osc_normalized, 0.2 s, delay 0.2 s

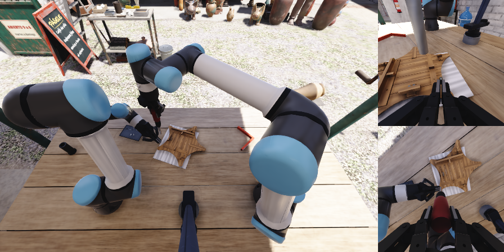R 374 157 334, 0 0 -100, -57 -82 0, 34. L 371 188 77, -51 -73 -45, -82 57 0, 2. Camera -87 -1 855, 59 0 -81, -1 -100 0

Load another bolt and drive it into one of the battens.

[-0.007, 0.008, 0.001, 0.000, 0.000, 0.000, 1.00, 0.011, 0.014, 0.048, -0.154, 0.107, 0.004, 1.00]
